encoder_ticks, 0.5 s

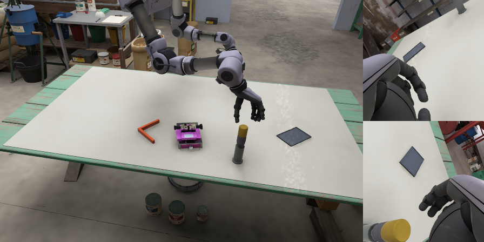R joints 29 8 79 22 -78 -56, 620 -310 233, 13 -27 -95, 65 75 -12, 66, tips 15 6 124, 24 87 125, 5 87 125, -14 87 122, -37 88 109. L joints -10 18 104 49 -56 -45, 421 270 121, 13 -11 -99, -75 64 -17, 1, tips 16 -34 109, 22 -58 110, 5 -43 74, -11 -40 66, -27 -38 59. Torso joints 605. Base. Camera 755 -1204 827, -35 74 -58, 90 43 1
2378,2140,2943,2300,1164,1411,66,15,6,124,24,87,125,5,87,125,-14,87,122,-37,88,109,1931,2254,3229,2602,1409,1539,1,16,-34,109,22,-58,110,5,-43,74,-11,-40,66,-27,-38,59,605,0,0,2048

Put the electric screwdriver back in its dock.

done
